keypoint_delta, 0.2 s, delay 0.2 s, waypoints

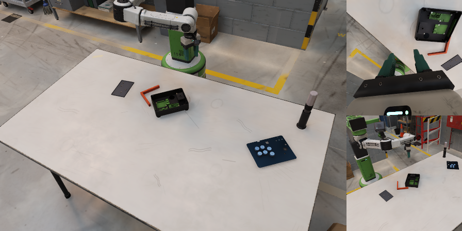R 21 862 1257, 0 100 1, -87 0 -49, 50. Base. Camera 1897, -7 73 68, 100 9 0

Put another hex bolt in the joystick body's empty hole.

R501500500474500486523500513 B500500500
